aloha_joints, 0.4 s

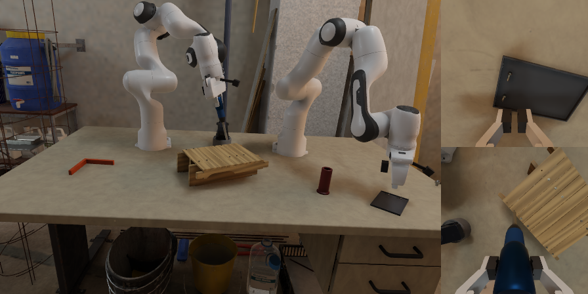R joints 22 -39 38 160 43 46 -48, 255 -29 284, 5 27 -96, 97 -26 -2, 36. L joints -29 25 -2 132 -6 19 -143, 519 637 62, 3 8 -100, 89 -46 -1, 7. Camera 1473 -35 515, -94 2 -33, 0 100 5
[-0.503, 0.440, -0.040, 2.303, -0.103, 0.333, -2.495, 0.09, 0.386, -0.689, 0.660, 2.790, 0.756, 0.797, -0.834, 0.45]

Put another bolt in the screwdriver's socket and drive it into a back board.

[-0.669, 0.524, 0.078, 2.207, -0.105, 0.414, -2.828, 0.11, 0.386, -0.691, 0.659, 2.789, 0.754, 0.800, -0.834, 0.34]
